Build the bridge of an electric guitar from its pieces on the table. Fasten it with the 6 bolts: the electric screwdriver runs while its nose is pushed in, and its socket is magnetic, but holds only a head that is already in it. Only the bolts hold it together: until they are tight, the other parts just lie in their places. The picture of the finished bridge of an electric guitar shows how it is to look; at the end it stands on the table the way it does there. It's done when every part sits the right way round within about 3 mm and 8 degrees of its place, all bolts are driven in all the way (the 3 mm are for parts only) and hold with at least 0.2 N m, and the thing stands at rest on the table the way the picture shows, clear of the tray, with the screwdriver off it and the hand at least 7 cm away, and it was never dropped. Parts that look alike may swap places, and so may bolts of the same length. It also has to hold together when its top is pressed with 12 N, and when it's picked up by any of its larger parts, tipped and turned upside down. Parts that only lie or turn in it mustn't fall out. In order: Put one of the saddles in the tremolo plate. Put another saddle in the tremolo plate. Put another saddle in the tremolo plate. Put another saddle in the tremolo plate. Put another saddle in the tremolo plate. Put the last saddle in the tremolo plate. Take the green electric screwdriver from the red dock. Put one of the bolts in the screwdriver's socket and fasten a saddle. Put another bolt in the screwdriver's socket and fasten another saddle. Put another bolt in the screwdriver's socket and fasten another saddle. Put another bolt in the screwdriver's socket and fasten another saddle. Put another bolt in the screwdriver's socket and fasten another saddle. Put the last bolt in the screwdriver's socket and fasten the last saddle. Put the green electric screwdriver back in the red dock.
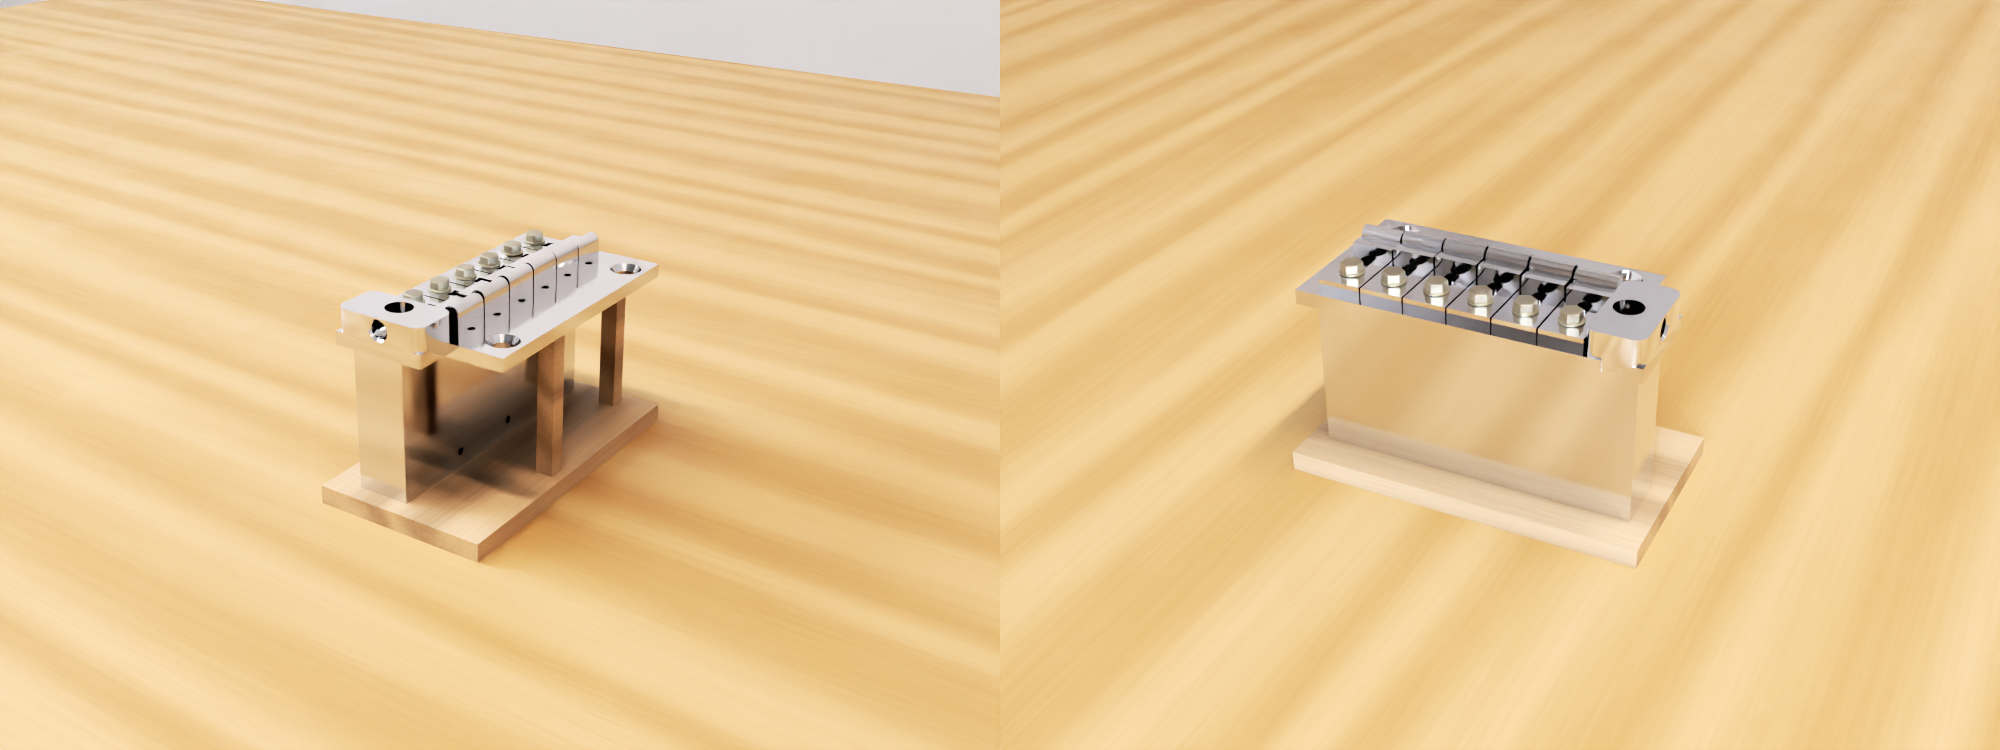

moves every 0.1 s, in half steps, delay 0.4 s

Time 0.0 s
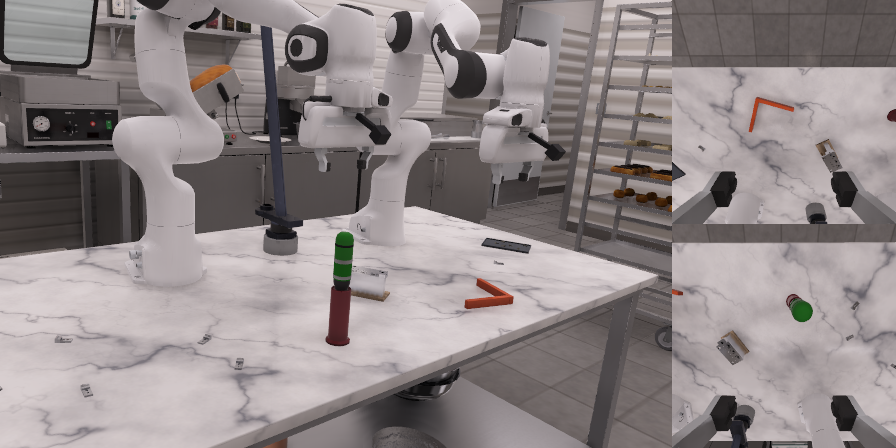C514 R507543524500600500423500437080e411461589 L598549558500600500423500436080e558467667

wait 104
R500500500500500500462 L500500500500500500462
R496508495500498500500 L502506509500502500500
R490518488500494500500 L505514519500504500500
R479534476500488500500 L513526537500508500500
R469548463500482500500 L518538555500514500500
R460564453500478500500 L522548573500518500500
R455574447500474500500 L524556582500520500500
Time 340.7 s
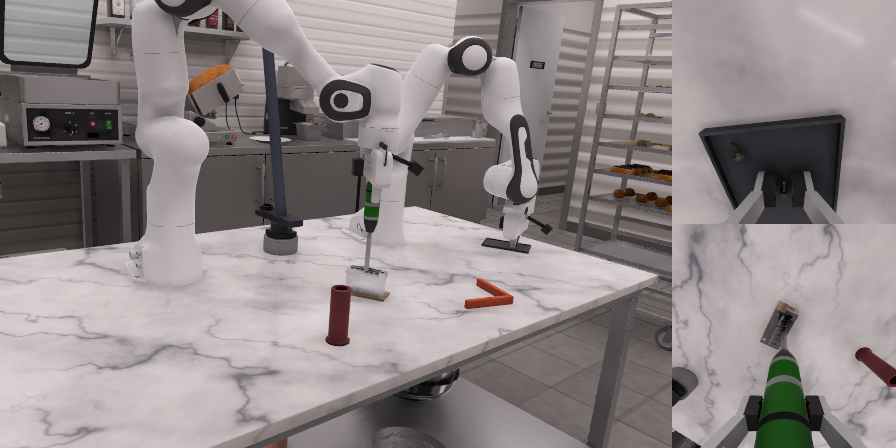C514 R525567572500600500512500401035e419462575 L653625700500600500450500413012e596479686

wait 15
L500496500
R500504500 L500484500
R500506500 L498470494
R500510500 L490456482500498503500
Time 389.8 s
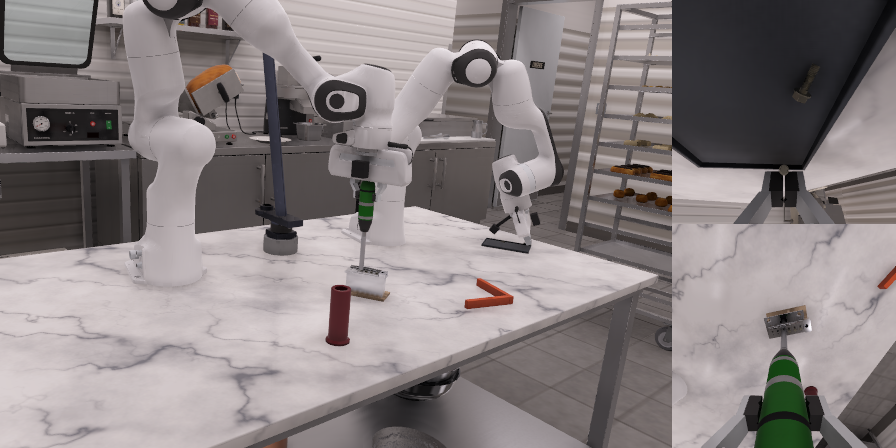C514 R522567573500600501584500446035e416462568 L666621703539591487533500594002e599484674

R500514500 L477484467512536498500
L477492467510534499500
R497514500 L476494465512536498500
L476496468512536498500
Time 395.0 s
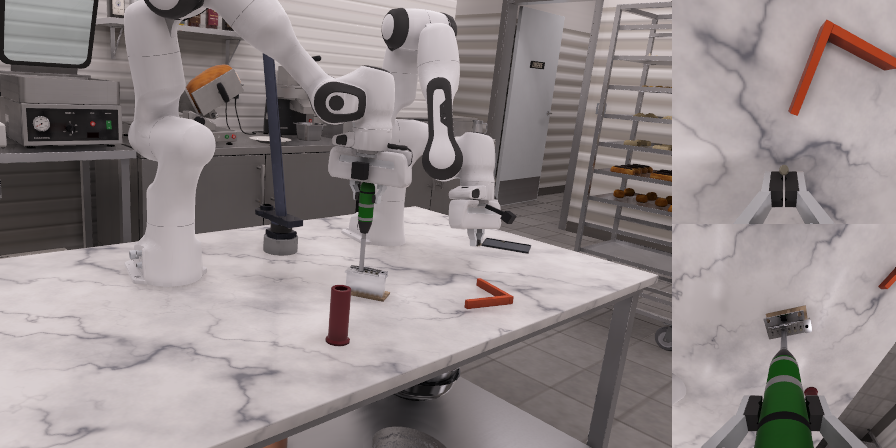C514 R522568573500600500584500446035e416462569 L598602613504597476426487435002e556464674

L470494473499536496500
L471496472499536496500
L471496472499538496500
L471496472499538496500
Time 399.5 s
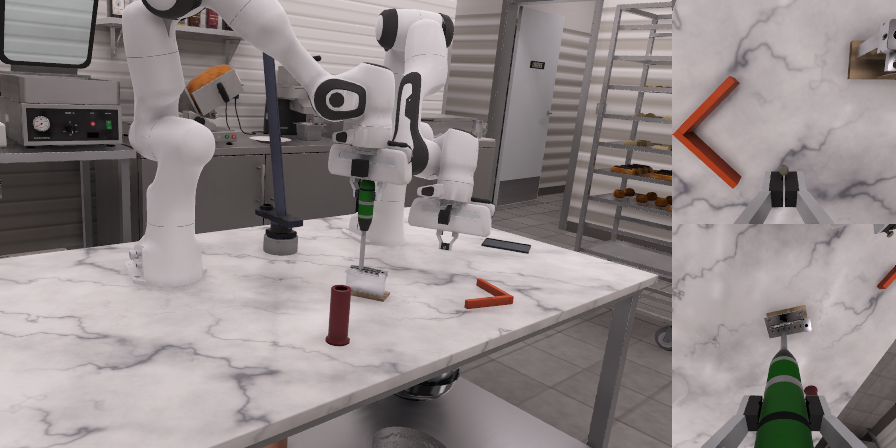C514 R522567573500600500584500446035e415462568 L574599590491597477406500535002e552465669

R561466472531500490500
R562480471531500490500
R556490474527502488500
R549496474522502489500 L500500500
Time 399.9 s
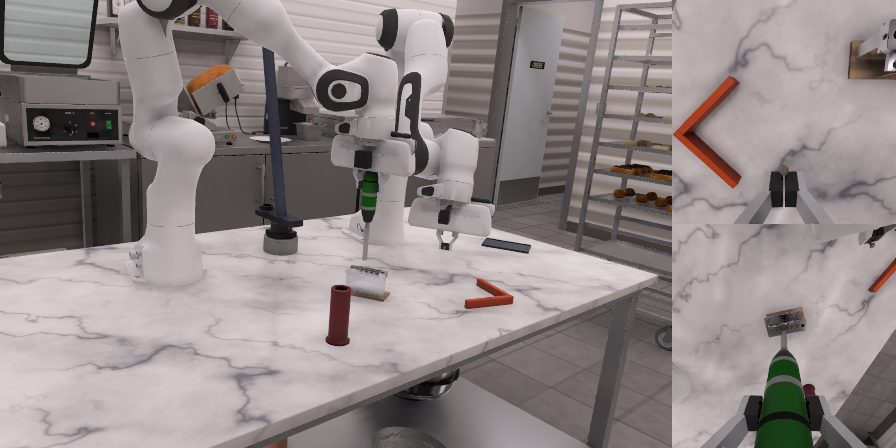C514 R524560573501600504584501446035e414463565 L574599590491597477406500535002e552465669

R552494475522502489500e579514619
R563492473528502487500
R572498468531502487500
R569506468532502489500
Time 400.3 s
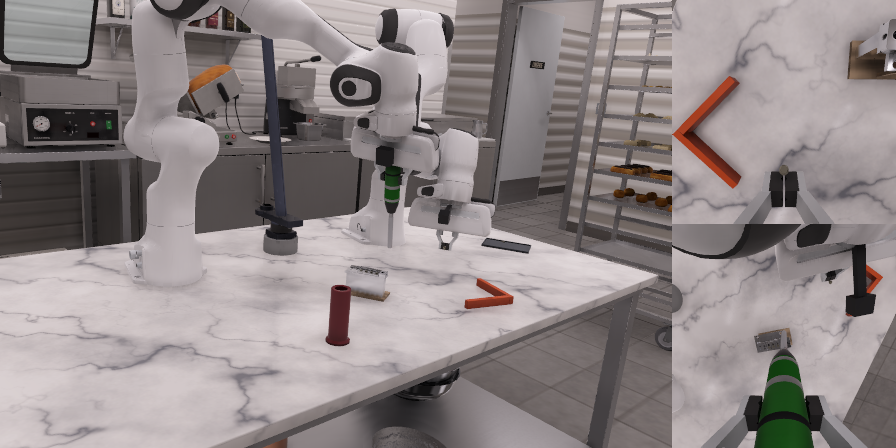C514 R537555567508596526585507447035e422463571 L574599590491597477406500535002e552465669

R559510474529500488500
R547514478525502489500
R535514486518502493500
R519516495510502497500
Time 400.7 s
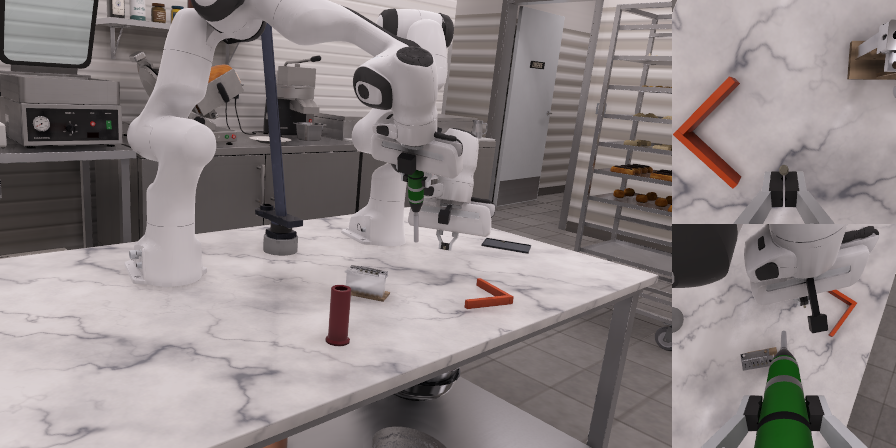C514 R550554561516588544585510449035e441468592 L574599590491597477406500535002e552465669

R507514499
hold
hold
R499498498502500499500
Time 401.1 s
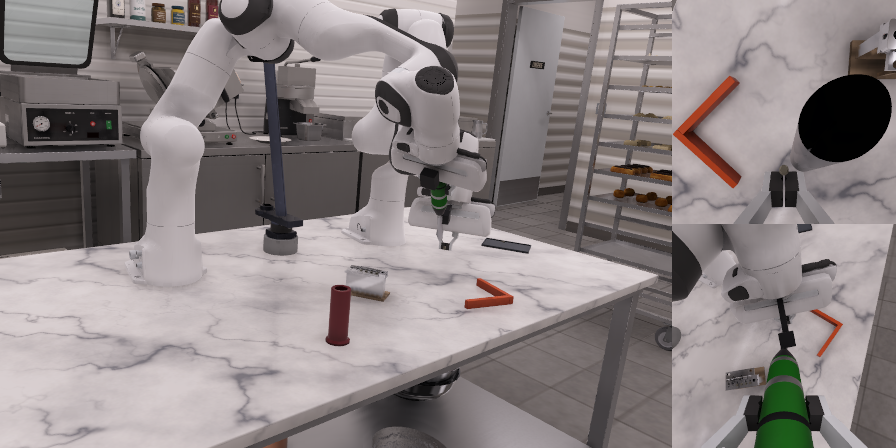C514 R560557558521578559586514451035e455477590 L574599590491597477406500535002e552465669

hold
hold
hold
hold
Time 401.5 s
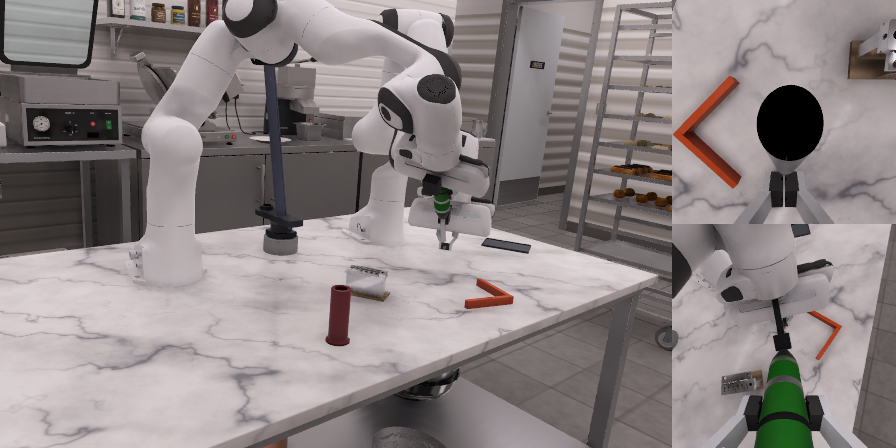C514 R561558557522577560586514451035e457478590 L574599590491597477406500535002e552465669

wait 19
R500498500501502502500
R500498500504510507500 L499496496
R502498499506516513500e504504507 L496490493
R500498497506520516500 L492484488
R500498500504518515500 L493480485
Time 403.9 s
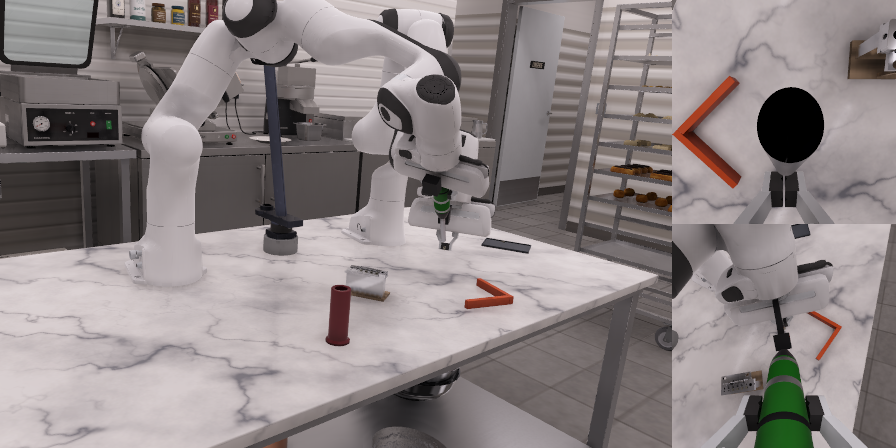C514 R561559557522576561586514451035e457478590 L574599590491597477406500535002e552465669

R500496500504510507500 L494482487
R500498500 L496488493
L498492494
hold
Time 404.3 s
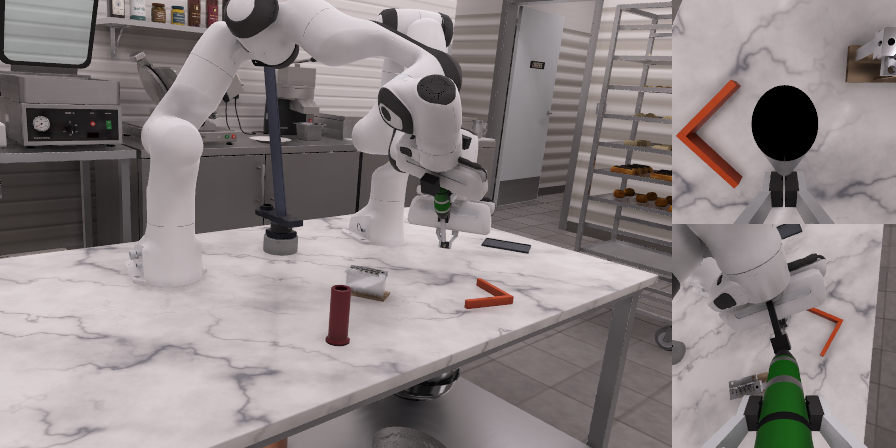C514 R561559557522576560579523443035e457478591 L573597589491597477406500535002e551465670

L499498498
hold
R500498500500502500500
hold
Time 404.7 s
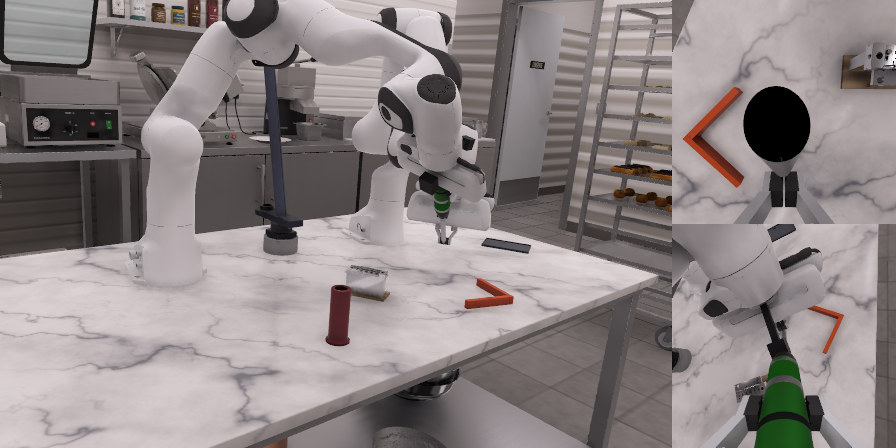C514 R562558557522576561575526440035e457478591 L572595587491597477406500535002e551464672

hold
hold
hold
hold
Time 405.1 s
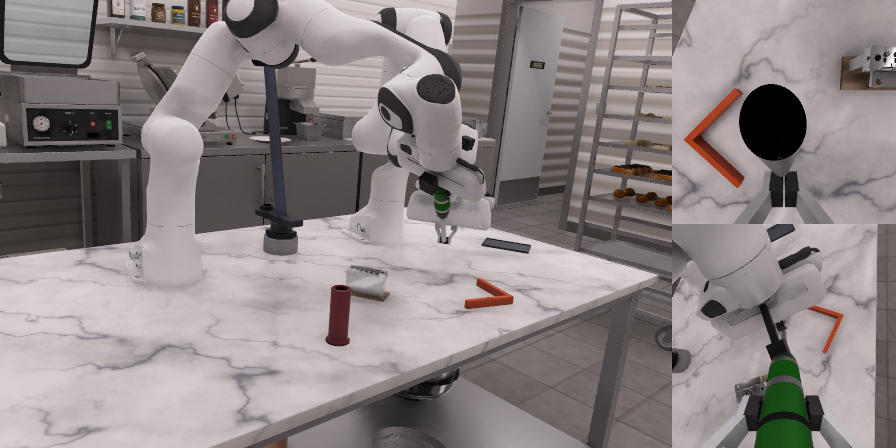C514 R562558557523577560575526439035e457478591 L572594587491597477406500535002e551464672

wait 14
L502498499
L503496497
hold
hold
L499500498
hold
L499498498
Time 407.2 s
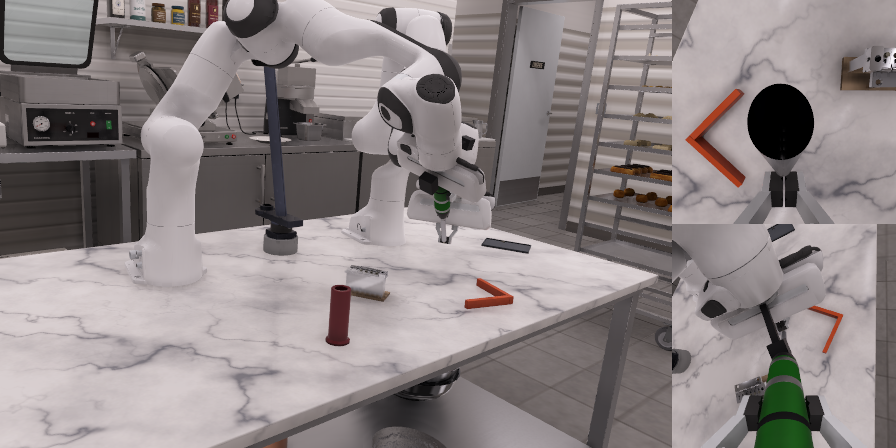C514 R562558557523577560575526439035e457478591 L572594586491597477406500535002e551464672

hold
hold
hold
hold
hold
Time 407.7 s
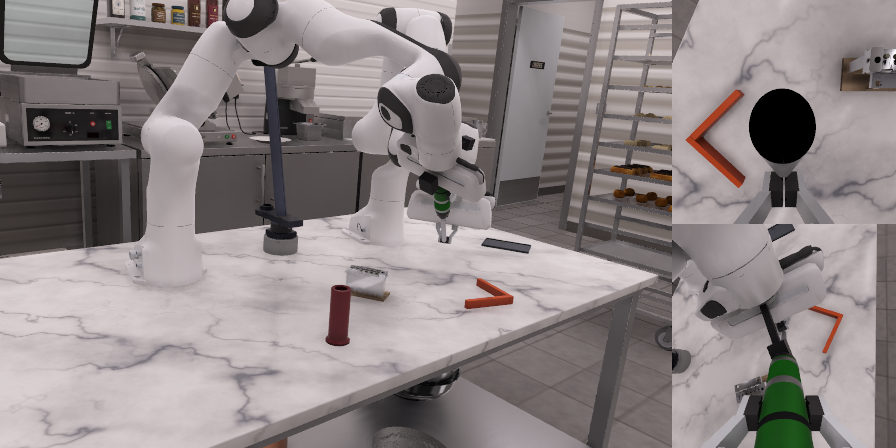C514 R562558557523577560575526439035e457478591 L572594586491597477406500535002e551464672

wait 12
R500498500503504503500
R500498500506516513500 L499498498
R500498500508526519500
R500498500508528522500
R500498500508524519500
hold
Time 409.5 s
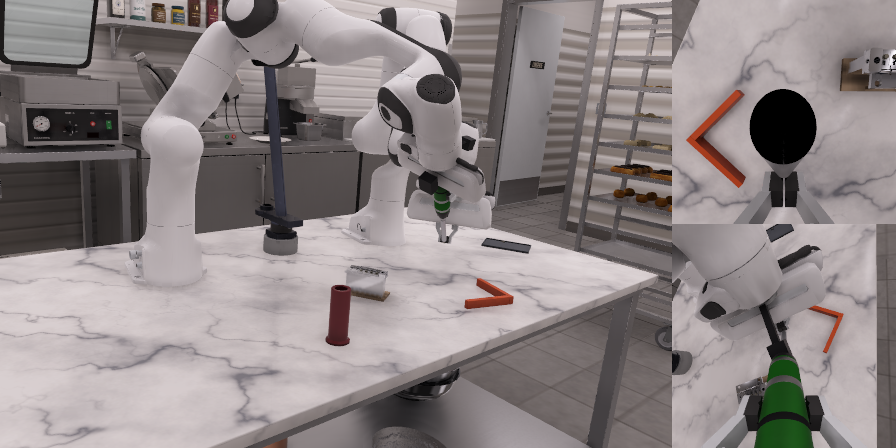C514 R562558557523576560572528437035e457478591 L572594586491597477406500535002e551464672

L500500500
R499498498500500500500
hold
hold
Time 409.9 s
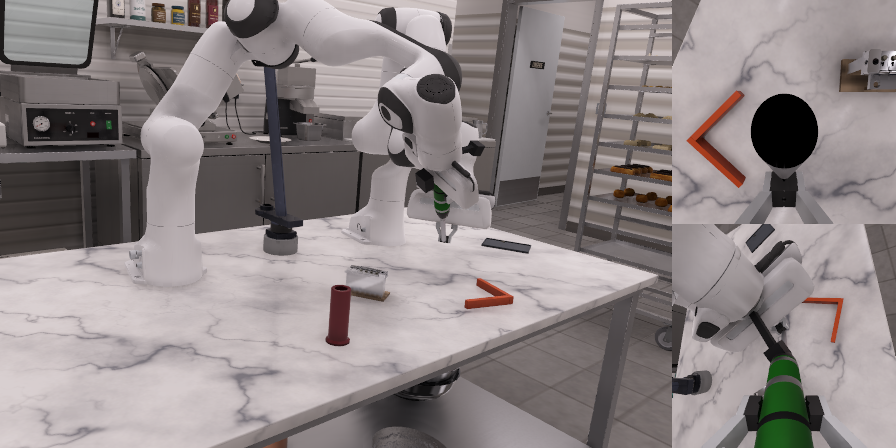C514 R562558557523576560554542427035e457478591 L572593586491597477406500535000e551464673

hold
hold
hold
hold
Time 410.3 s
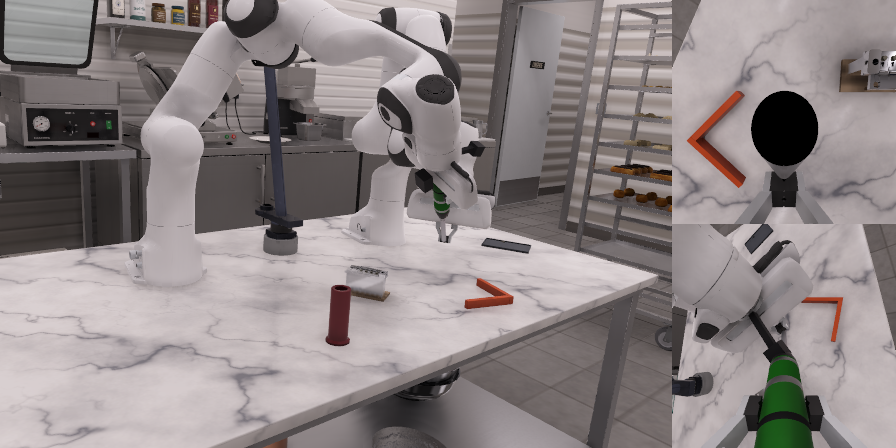C514 R561558557523576561554542427035e457478591 L572593586491597477406500535001e551464673

hold
hold
hold
hold
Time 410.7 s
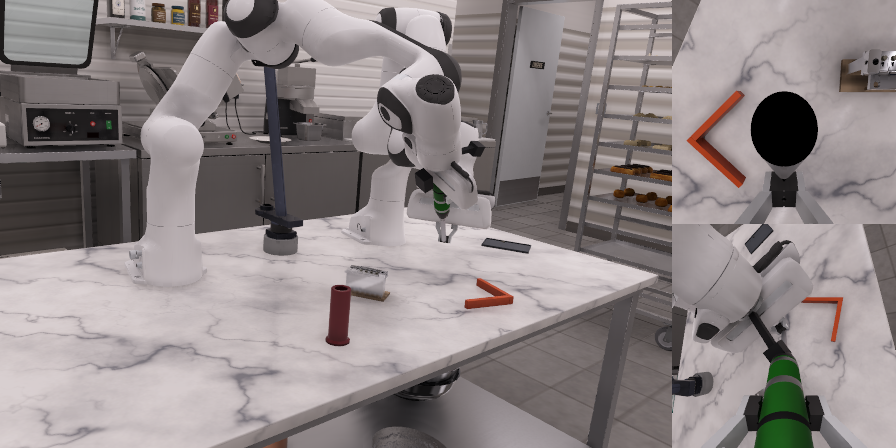C514 R561558557523576561554542427035e457478591 L572593586491597477406500535001e551464673

hold
L500502500500500500514
hold
hold
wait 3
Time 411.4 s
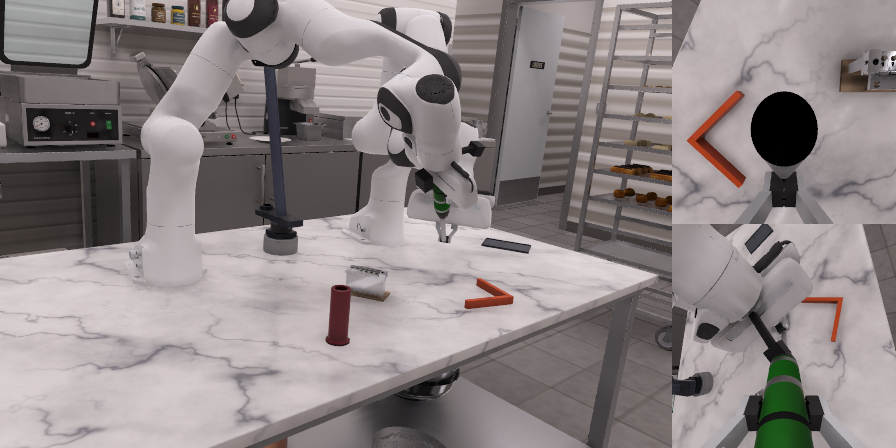C514 R561558557523576560554542427035e457478591 L572593586491597477406500535001e551464672

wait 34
L500498500
R499492496 L501490502
R497486490 L504482505
R494484490498498501500 L510480512500498500500
R488488495496496501500e492496506 L521484522502494499503
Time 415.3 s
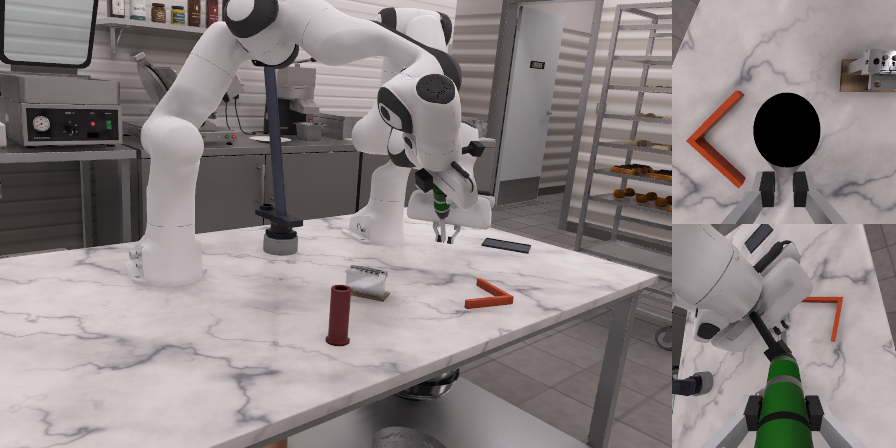C514 R561558557523576560554542427035e457478591 L572594586491597477406500535015e551464672

R478492505492490499500 L538494542503488500500
R468498511486484499500 L553502560504482502500
R457500518480480498500 L566508569504478502500
R451500523477476501500 L575510573506474500494
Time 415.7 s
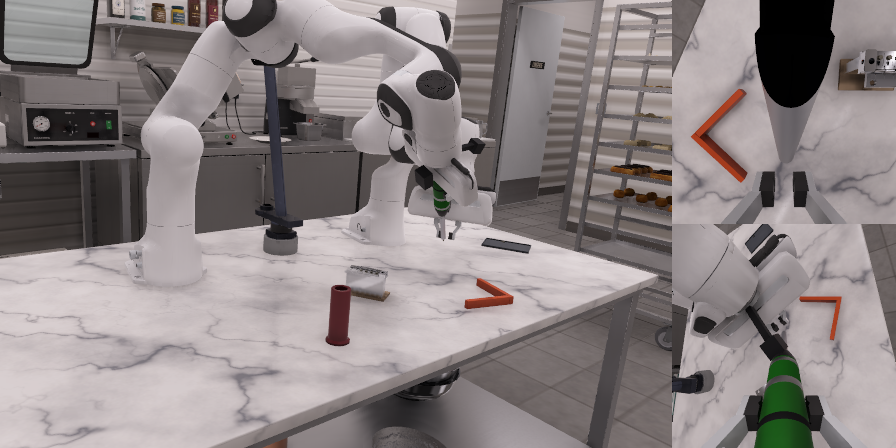C514 R561556556522577560554542427035e457478590 L573591587492597477406500534015e551463676

R448502525476474499500 L577514579507474502500
R448504525476472499500e443470501 L574516581507474502500
R448504525474472501500 L572518583506474500500
R448502525474474501500 L571518581506476500500
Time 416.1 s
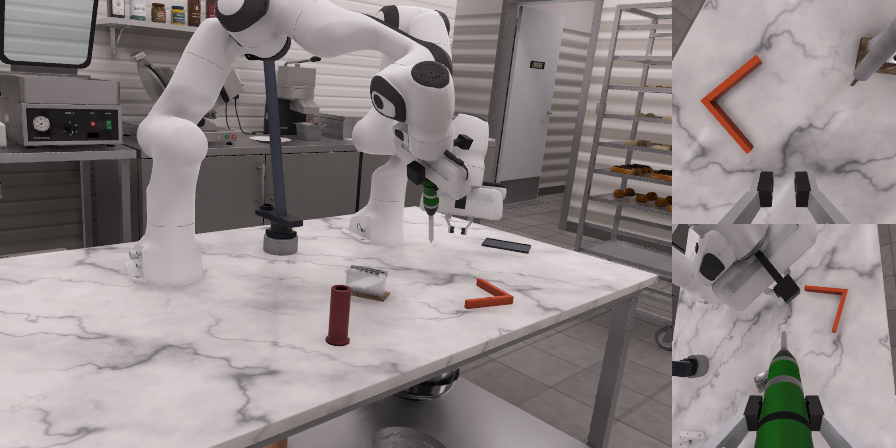C514 R553556558516584552564532430035e448472593 L585591600494598479402498520018e552462684

R453500522477476501500e423470418 L564516576506478500500
R454506520481478503500 L555514571506480500500
R457508523481478503500e430498355 L552512571504480499500
R455504525480474498500 L557514577504480499500
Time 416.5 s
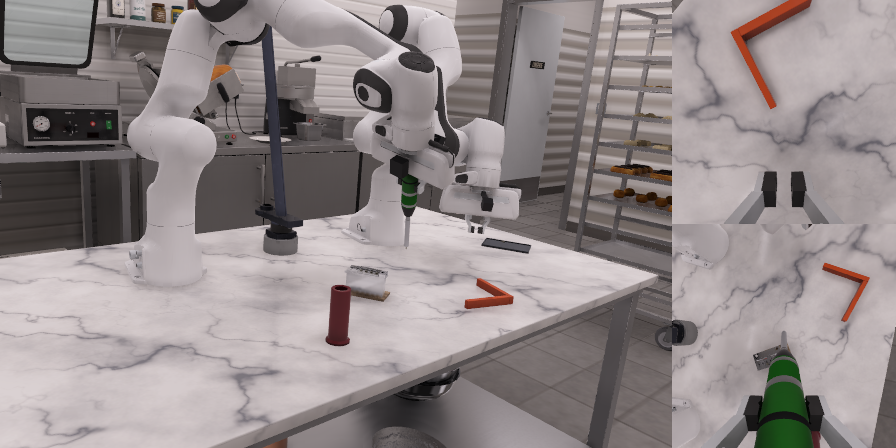C514 R543557563508591540576520438035e438467592 L599594616496598482400497503012e554461687

R455500527477472498500 L564516585506478500500
R453502522477476498500 L565518589506478500500
R456504522479478500500 L562518592506478500500
R463506518482480500500 L559518592506478500500
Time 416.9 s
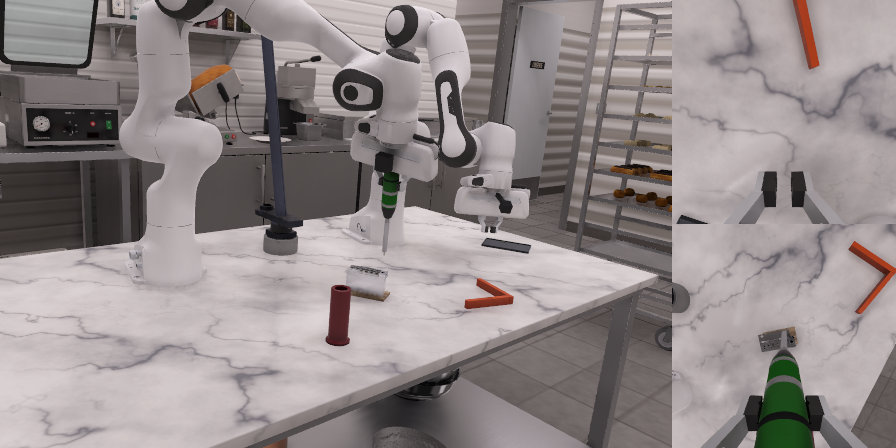C514 R533558567502597526585512448035e422463568 L612597632498599485401496488012e557461689

R473508515487484500500 L556516591506476500500
R481514511491490502500 L553516594506476500500
R488516505496494501500 L550516599506476500500
R494518502 L548516601506476500500
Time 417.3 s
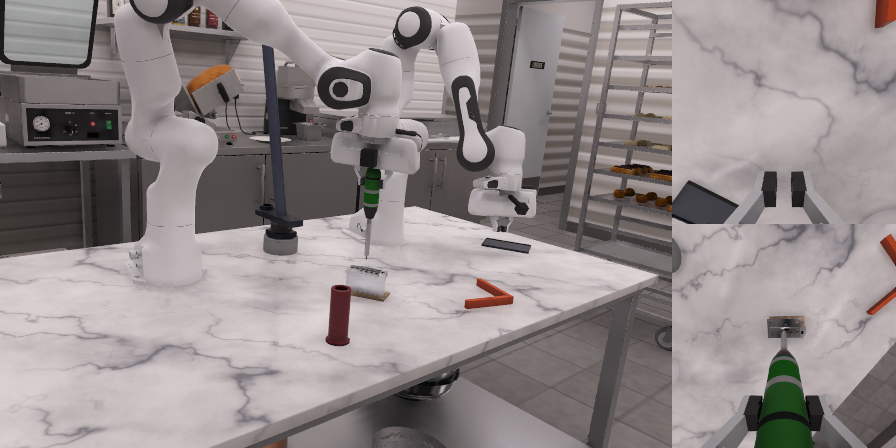C514 R523559572501600509593502464035e412464560 L626600651499599488404496472012e562462689

R499512498 L544514599506476500500e534512487
R500506500498500501500 L540516600506474500500
L535518601507474499500
L531522602508474501500
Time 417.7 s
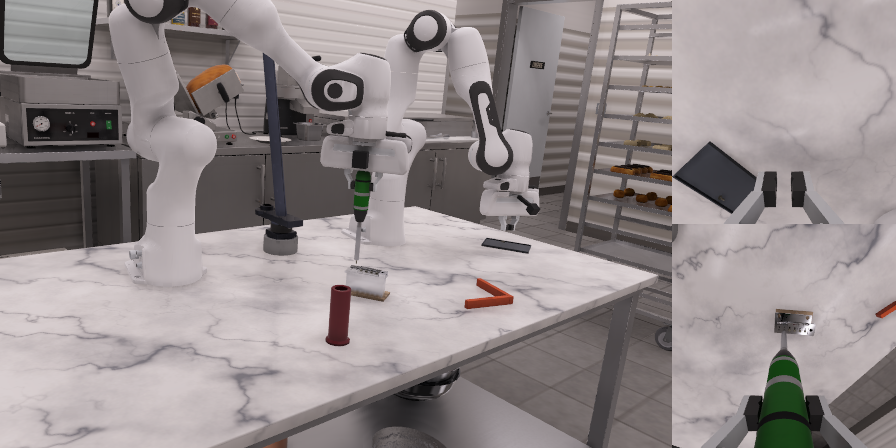C514 R519562574500600501596500472035e410464560 L637604671500600492410496456012e568464689

L529526596506476500500
L524530587506478500500
L520534570506482500500
L513538547504488499500
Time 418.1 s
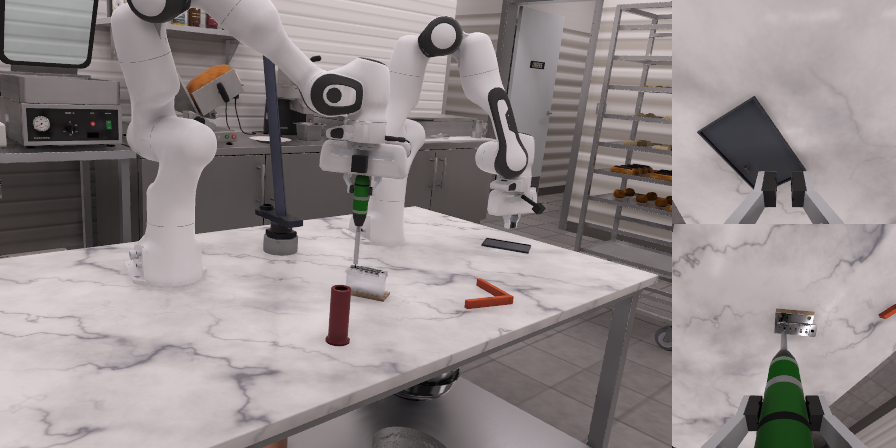C514 R519564574500600501596501473035e411464561 L645607693500600495420497440012e576467686

L508538528
L503530510
L501518502500500500500
hold
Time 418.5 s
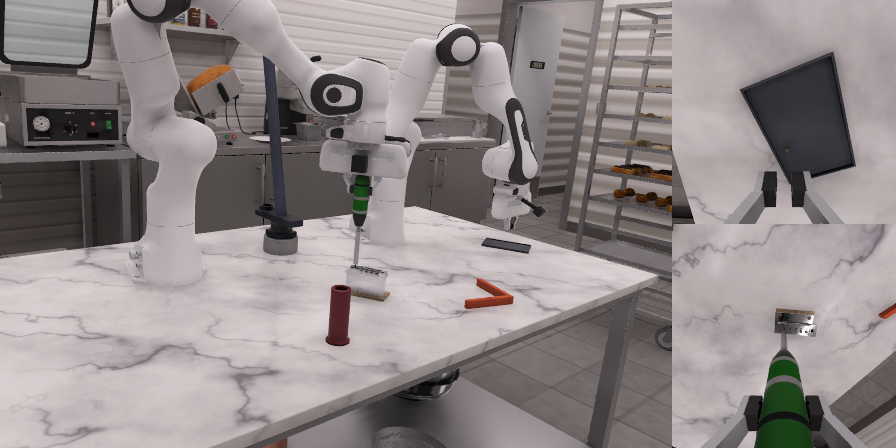C514 R519564574500600501596500473035e411464561 L651613712500600499431499427012e587472685

hold
L500500500
hold
hold
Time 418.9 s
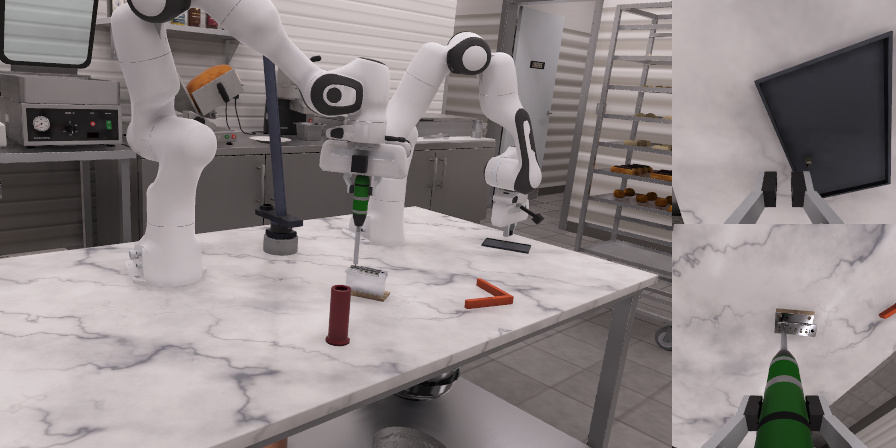C514 R519564574500600501596501473035e411464561 L652620715500600500433500426012e594477685

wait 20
R503502500 L498504501
R503504500 L497508503
L497510503
R500500500 L500510500
R500500500 L500510500
R500502500 L501508502
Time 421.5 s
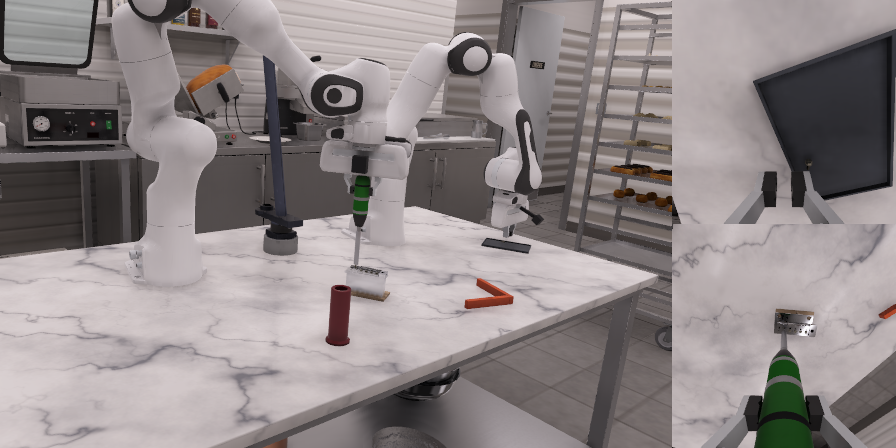C514 R519565574500600501596501473035e411463561 L651621715500600500433500426012e594477685

Re503502495 L501504502
R500500500
L502502499
R500500500 L500504497
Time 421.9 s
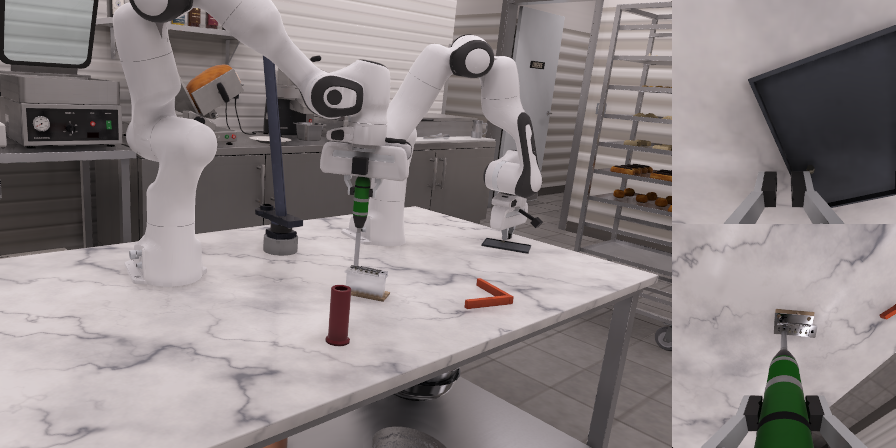C514 R519565574500600501596501473035e412463562 L651623716500600500433500426012e596479685

R502500499
hold
L496500498
L495500497
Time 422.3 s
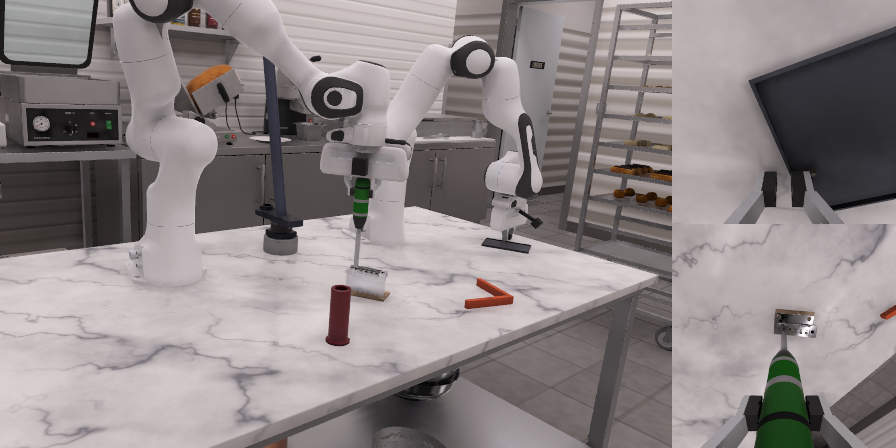C514 R519566574500600501596501473035e412464561 L651623715500600500433500426012e597479685

L496500495
L496500495
L495500494
L495500494
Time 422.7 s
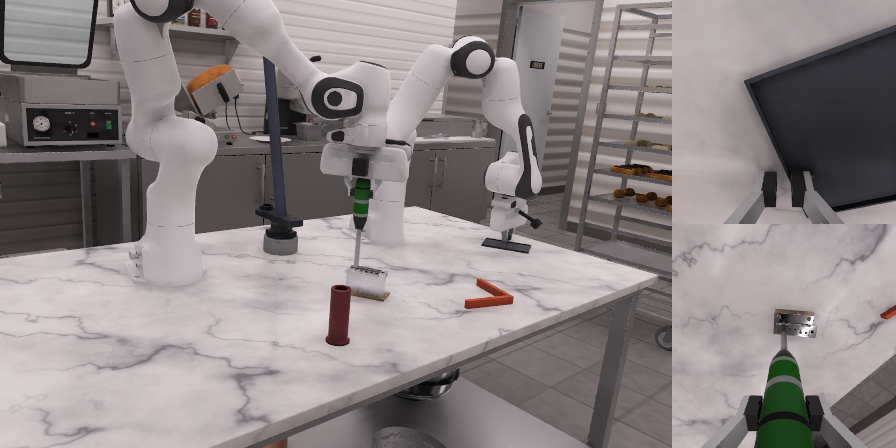C514 R519566574500600501596501473035e412464561 L651624715500600500433500426012e597479685

L496500495
L497500497
R501500502 L497500497
hold
